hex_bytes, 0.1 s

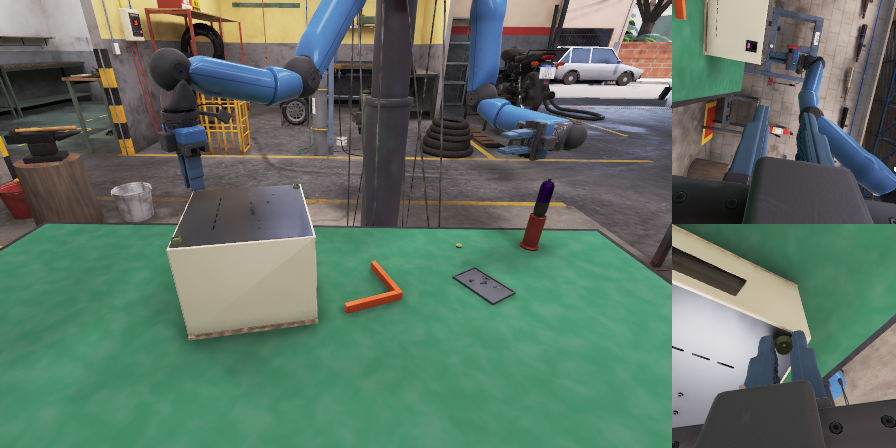R -305 266 701, 1 100 0, -73 0 68, 16. L 433 214 861, -93 1 -36, -1 -100 0, 28. Base. Camera 492, 0 46 89, 100 -1 0

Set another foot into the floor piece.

7FF7FD823800800800DFD800800800800800800B4E800800800
